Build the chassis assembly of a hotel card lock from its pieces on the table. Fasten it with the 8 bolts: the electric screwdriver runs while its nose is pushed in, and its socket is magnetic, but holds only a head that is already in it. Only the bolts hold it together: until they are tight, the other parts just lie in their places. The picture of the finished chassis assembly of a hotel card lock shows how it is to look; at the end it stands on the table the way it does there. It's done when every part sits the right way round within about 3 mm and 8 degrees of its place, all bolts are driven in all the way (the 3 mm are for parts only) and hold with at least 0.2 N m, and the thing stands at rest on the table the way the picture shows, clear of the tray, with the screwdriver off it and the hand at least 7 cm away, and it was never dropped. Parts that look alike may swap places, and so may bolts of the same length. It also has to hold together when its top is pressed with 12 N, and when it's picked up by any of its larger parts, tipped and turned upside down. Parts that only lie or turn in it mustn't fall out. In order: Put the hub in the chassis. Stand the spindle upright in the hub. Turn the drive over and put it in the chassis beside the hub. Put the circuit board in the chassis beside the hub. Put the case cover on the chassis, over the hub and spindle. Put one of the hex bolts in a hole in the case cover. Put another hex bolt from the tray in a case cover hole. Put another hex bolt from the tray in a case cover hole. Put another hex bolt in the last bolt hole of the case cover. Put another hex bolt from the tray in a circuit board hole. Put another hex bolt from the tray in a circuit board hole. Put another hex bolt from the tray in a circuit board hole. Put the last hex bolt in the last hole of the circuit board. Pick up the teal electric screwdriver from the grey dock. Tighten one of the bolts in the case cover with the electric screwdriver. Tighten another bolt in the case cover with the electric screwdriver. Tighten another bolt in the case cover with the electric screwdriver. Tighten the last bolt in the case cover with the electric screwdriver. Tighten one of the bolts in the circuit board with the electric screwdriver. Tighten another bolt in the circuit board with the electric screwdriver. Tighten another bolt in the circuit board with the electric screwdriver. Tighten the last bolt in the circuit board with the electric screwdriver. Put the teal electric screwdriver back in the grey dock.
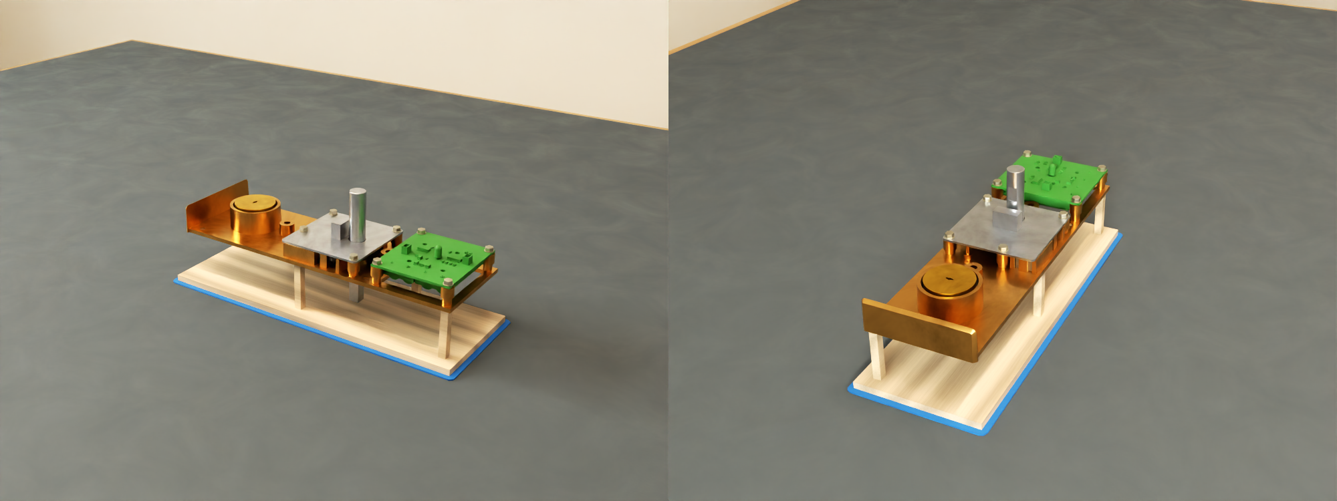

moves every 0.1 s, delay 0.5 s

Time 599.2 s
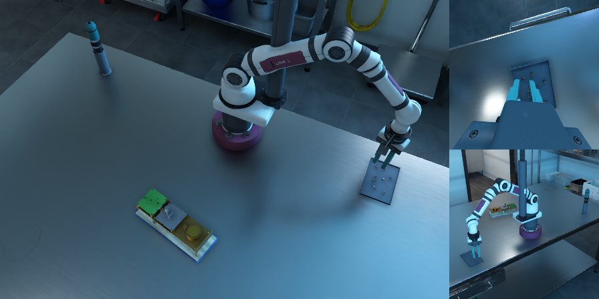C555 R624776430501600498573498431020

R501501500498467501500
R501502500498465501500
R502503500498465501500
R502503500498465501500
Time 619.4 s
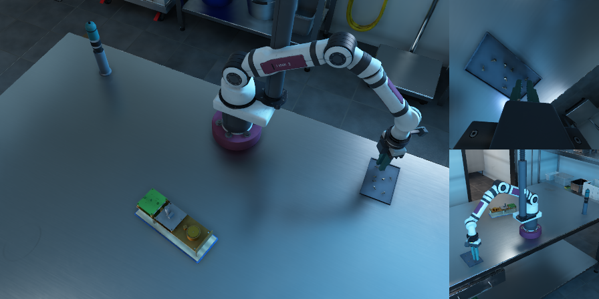C555 R625780428503600506487494599011

R500501500501519501500
R500500500501519501500
R500500500501516501500
R500502500501511501500
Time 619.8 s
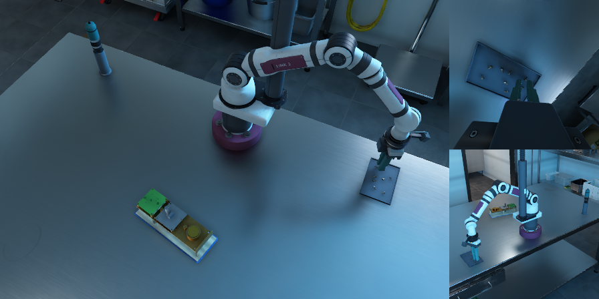C555 R625780428503600506510493599011

R500504500500506500500
R500505500500503500500
R500505500
R500505500
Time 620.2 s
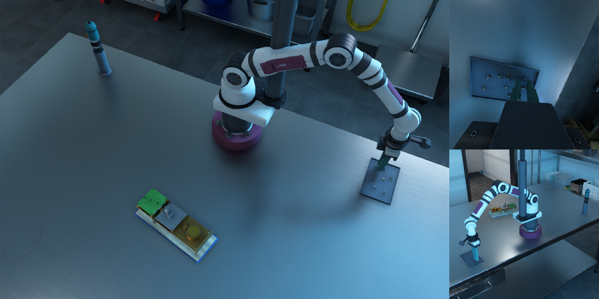C555 R625781428504600507536492593011

R500503500
hold
R500501500500500500489
hold
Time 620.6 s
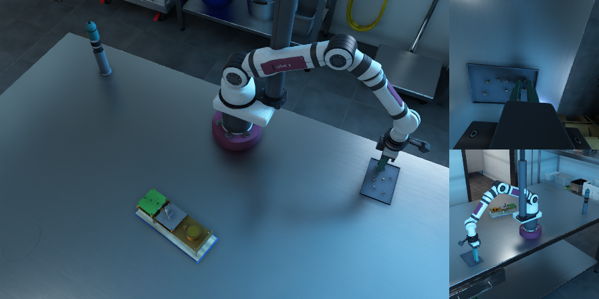C555 R625783428504600507542492591011

hold
R500500500
hold
hold
hold
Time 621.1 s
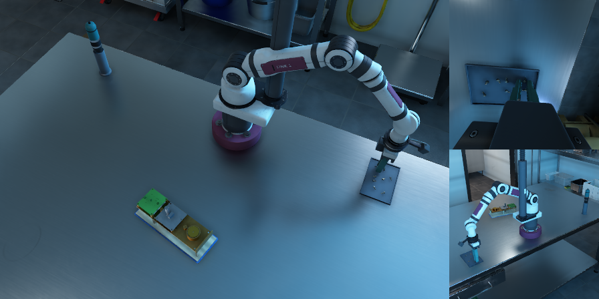C555 R625783428504600507542492590007

hold
hold
hold
hold
hold
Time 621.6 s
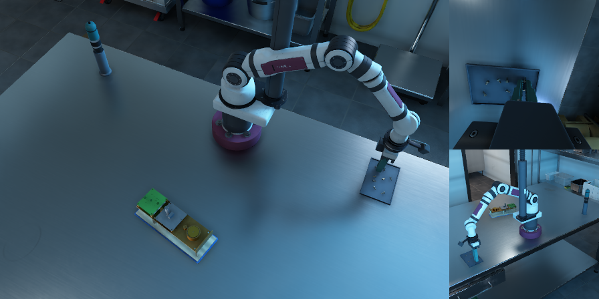C555 R625783428504600507542492591006

hold
hold
hold
hold
hold
hold
hold
hold
hold
hold
hold
R500499500
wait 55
R500499500
R501498500
R500495499
R498492497
R495490491501501499500
R490489480503501498500
R485488470504501497500
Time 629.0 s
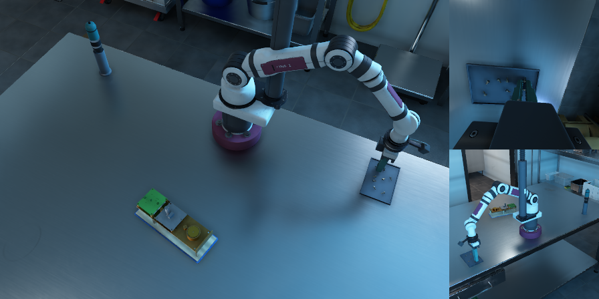C555 R625782428504600507542492591006

R479490461505502495500
R475492456505502494500
R472493453505502493500
R469494454505502493500
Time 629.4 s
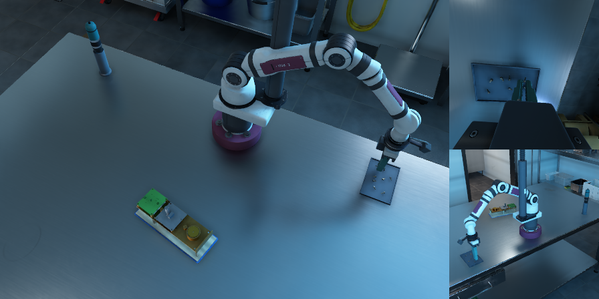C555 R623778424506599509542490590006

R467494455504502492500
R465495458503502492500
R462495460502502492500
R461495463502502492500
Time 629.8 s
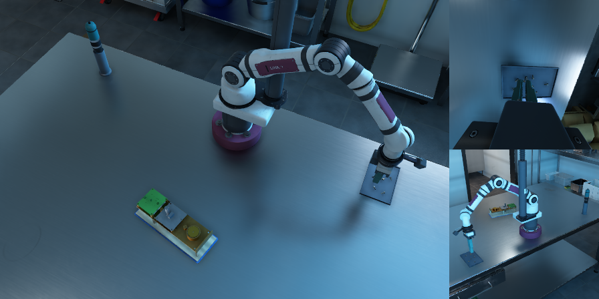C555 R613775407514598516543479588006

R460494465501503491500
R459493467500503491500
R457493469499503491500
R456494471499503491500
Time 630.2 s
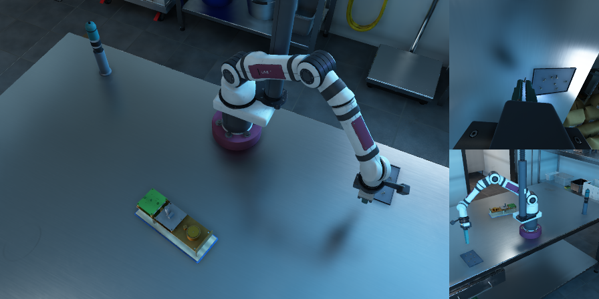C555 R599772389527594521542469585006

R455495474498503490500
R454495477497503490500
R453494479496503491500
R452493481496504491500
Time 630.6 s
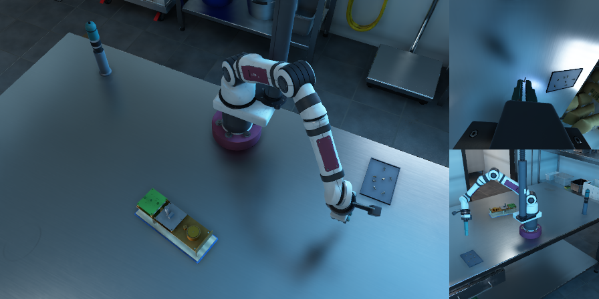C555 R584770376539590521541463583006

R452492483495504491500
R451492486495504491500
R450493488494504491500
R449494490493504491500
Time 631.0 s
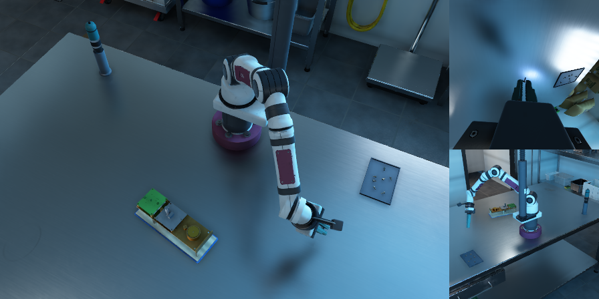C555 R565768366553583516539459583006

R450494493492505492500
R450494497492505493500
R451494498491505493500
R451494500490505493500
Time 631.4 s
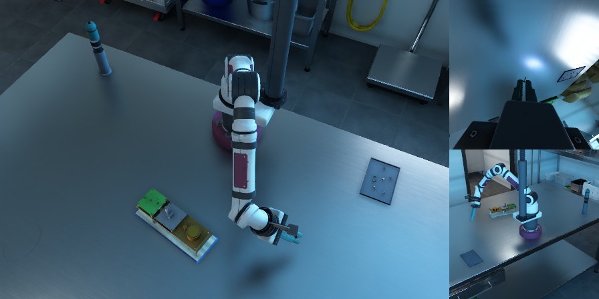C555 R545764359565576507538460583006

R450494501490506493500
R449493504490506494500
R450493507489506495500
R451493510488507495500
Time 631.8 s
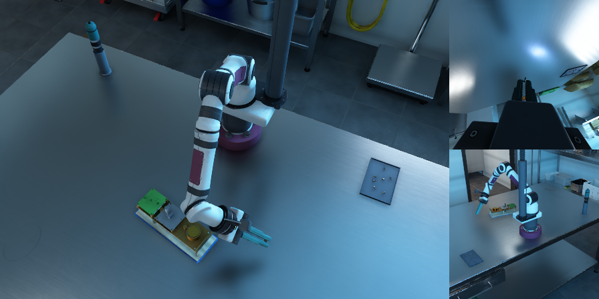C555 R521761356575566492540466585006

R452493512488507496500
R453493513488507497500
R453494514488507497500
R454494517487508497500
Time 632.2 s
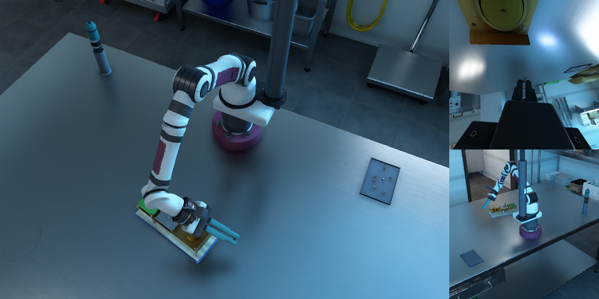C555 R500758357579556475545476586006

R455493521487509498500
R457493522487509500500
R462499521488507500500
R468506519489506500500
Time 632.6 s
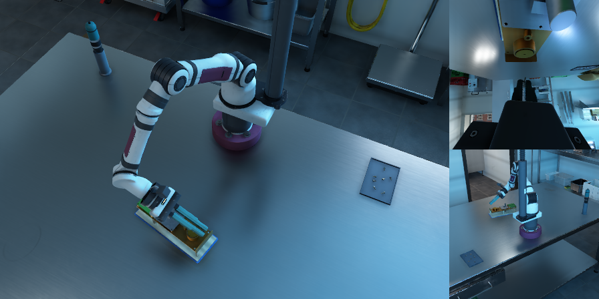C555 R479755362578545457553489584006

R475514516492506500500
R483520512494505501500
R490523507
R495521504498501501500
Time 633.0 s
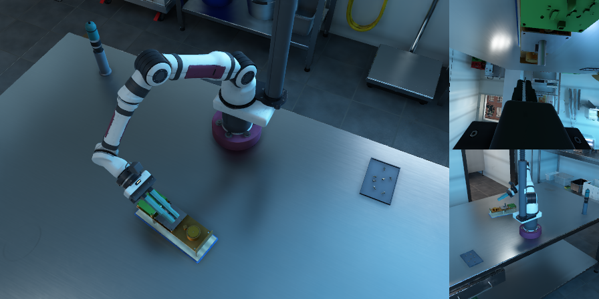C555 R461753371572534440563503578006

R498516501
R499511500
hold
R500502500
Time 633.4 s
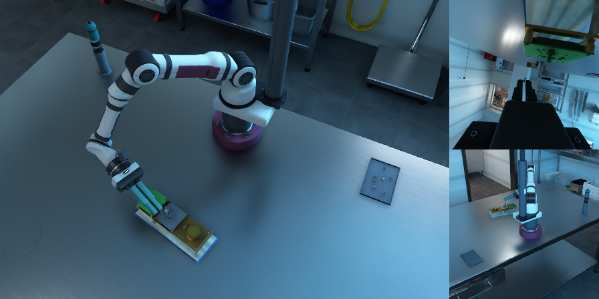C555 R453759376568528433567511573006

hold
hold
hold
hold
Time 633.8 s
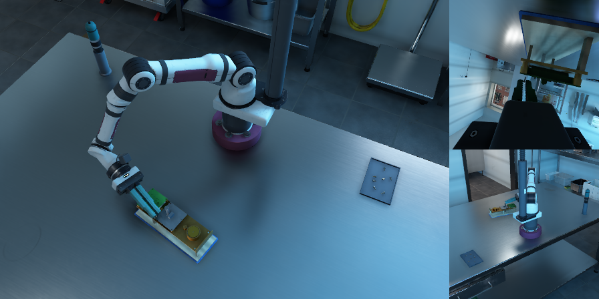C555 R452765377568528432568512573006

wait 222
R500500500501500501500
R500501500503500502500
R500502500
R500503500502499501500
R500503500501499501500
hold
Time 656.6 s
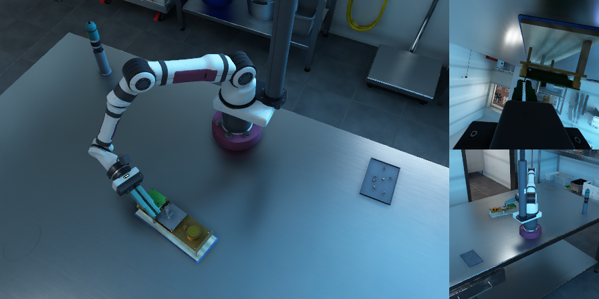C555 R452765377568529432568512573006

R500501500
R500501500
R500502500
R500502500500499500500
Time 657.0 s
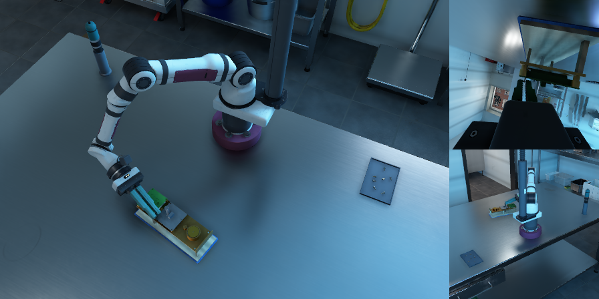C555 R452766377568532434567511573006

hold
R500501500
R500502500
R500502500
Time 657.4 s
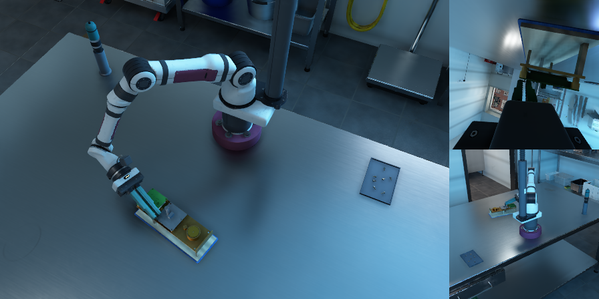C555 R452766377568532434567512574006

R500502500
hold
hold
hold
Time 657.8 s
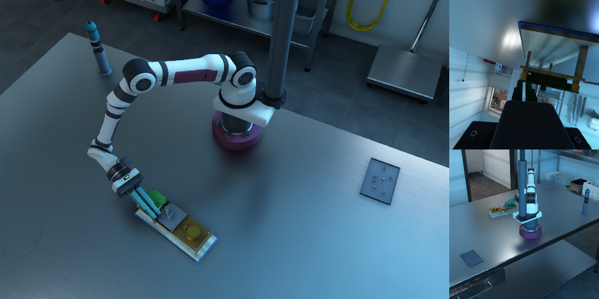C555 R452767377568532434566511574006

hold
hold
hold
hold
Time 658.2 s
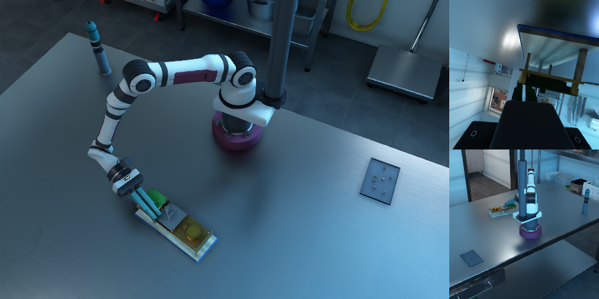C555 R452768377568532434566512574006

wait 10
R500500500500500500515
R500500500500500500504
hold
hold
hold
hold
hold
hold
hold
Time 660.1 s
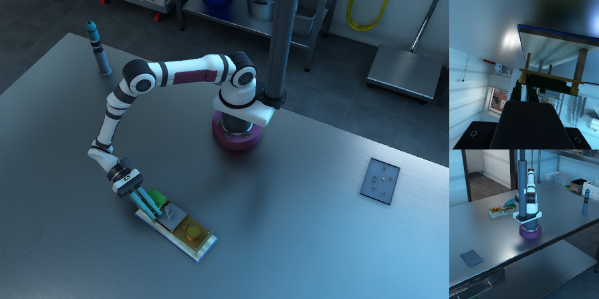C555 R452768377568532434566512574010

hold
hold
hold
hold
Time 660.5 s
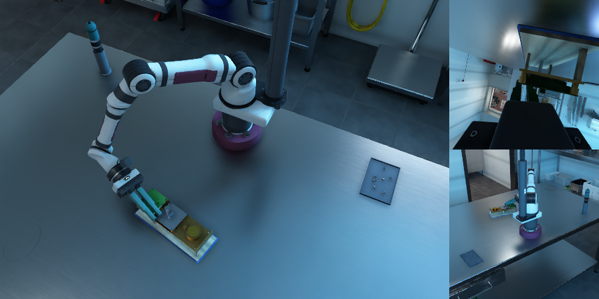C555 R452768377568532434566512574010

hold
hold
hold
hold
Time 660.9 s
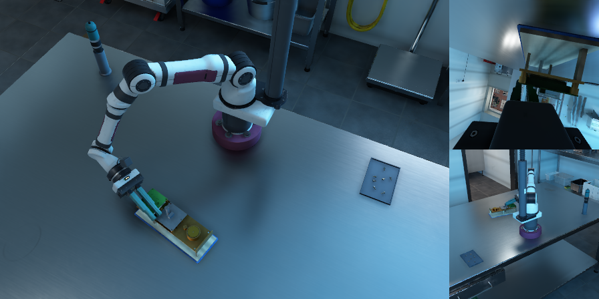C555 R452768377568532434566512574010

hold
hold
hold
hold
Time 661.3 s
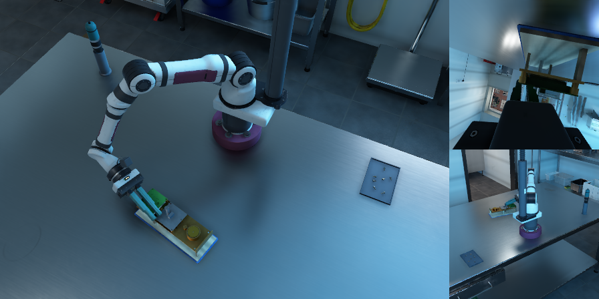C555 R452768377568532434566512574010

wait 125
R499500500
R498499501
R497496503
R497491503
R500482501500499500500
R504472498500498501500
R511470493501496502500
R517474487503493502500
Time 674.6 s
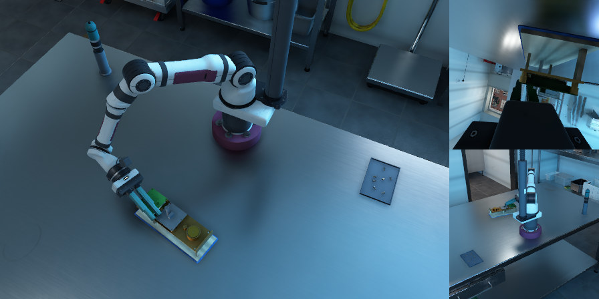C555 R452767377568532434566512574010

R525484482503491504500
R531493479503489505500
R537501477504487506500
R541505476504486507500
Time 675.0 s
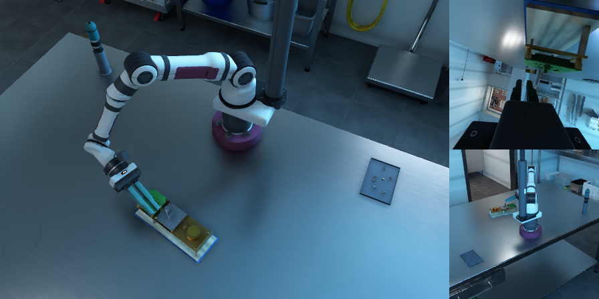C555 R454756376570535437563512577010

R545506478504486508500
R547505482503486508510
R549505484503486508500
R549507485503486508500
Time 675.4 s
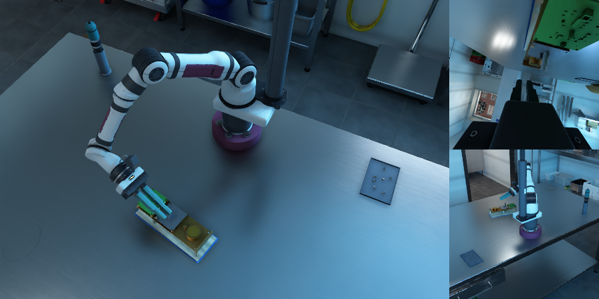C555 R468753366576544452548512587010

R550508487503486508500
R550509489502486508500
R551509492501487509500
R553508495501486509500
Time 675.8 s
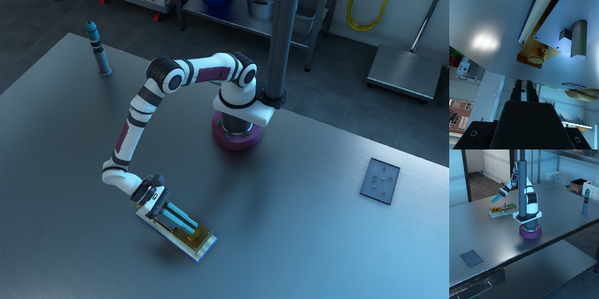C555 R488756359578555470528512595020

R553507498501486508500
R551506499500486508500
R552506501499486509500
R553506504499486509500
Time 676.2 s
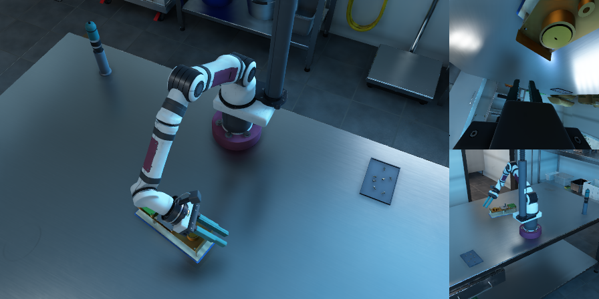C555 R506759355575564485510511599020

R553506507499486508500
R553507510499486508500
R553507512498486508500
R552507514498485508500
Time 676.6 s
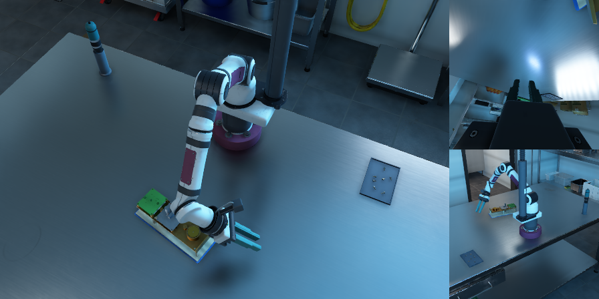C555 R531762355566575502485510598020

R551506516497485508500
R550507518497486508500
R549507521497486508500
R548507523496486507500
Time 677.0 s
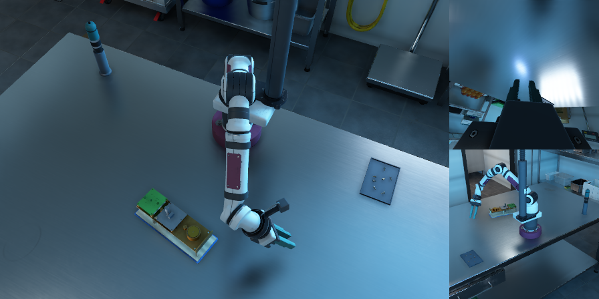C555 R553765359555583513465509593020

R547506527496485507500
R546505529496485507500
R546506531495486507500
R545506532495486507500
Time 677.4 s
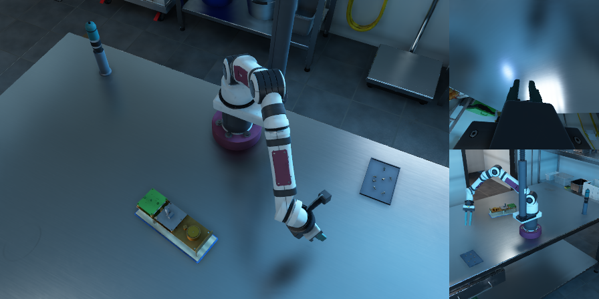C555 R571767366543588519448507585020

R543506535495486506500
R541505537495486506500
R539506540494485506500
R537508542494485505500
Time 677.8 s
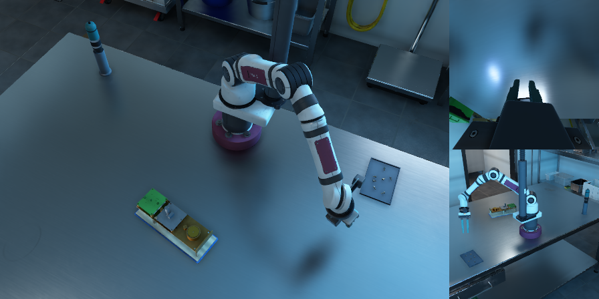C555 R591769377528594520430506571020

R534508544494486505500
R532508546493486505500
R531507547493486504500
R528506547494486504500
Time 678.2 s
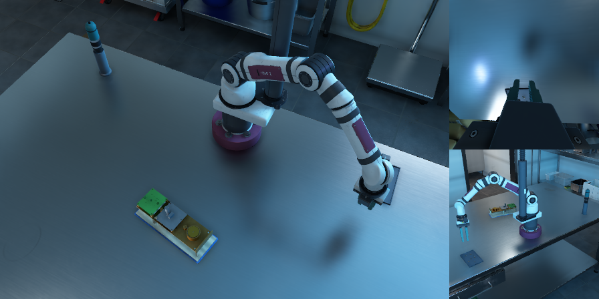C555 R611772395513598516415503553020

R522506542494488504500
R517506535495490502500
R512504525497493501500
R508502516498495501500
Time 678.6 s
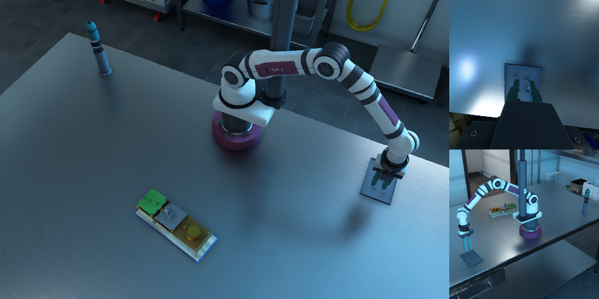C555 R624775414504600507406501534020

R504501508
hold
hold
hold
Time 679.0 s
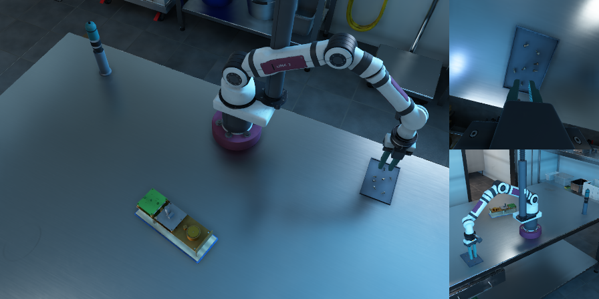C555 R630777428499600501402499522020

hold
hold
hold
hold
